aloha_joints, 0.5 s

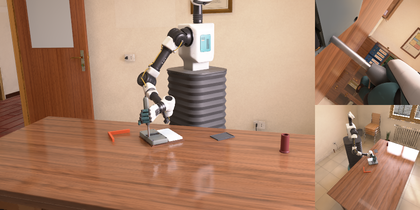R joints -20 36 88 -48 -74 19, 244 -623 135, -44 -89 -13, 90 -42 -14, 0, tips 35 64 103, 20 38 68, 5 36 68, -9 33 64, -22 31 61. Torso joints 405. Base. Camera 1779 -1394 653, -83 49 -25, 52 85 -4
[-0.357, 0.626, 1.531, -0.837, -1.296, 0.328, 0.00, 0.035, 0.064, 0.103, 0.020, 0.038, 0.068, 0.005, 0.036, 0.068, -0.009, 0.033, 0.064, -0.022, 0.031, 0.061, 0.405, 0.000, 0.000, 0.000]

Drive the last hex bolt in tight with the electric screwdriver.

[-0.353, 0.622, 1.509, -0.850, -1.289, 0.326, 0.00, 0.034, 0.065, 0.102, 0.021, 0.045, 0.059, 0.005, 0.046, 0.058, -0.010, 0.043, 0.051, -0.021, 0.039, 0.047, 0.405, 0.000, 0.000, 0.000]
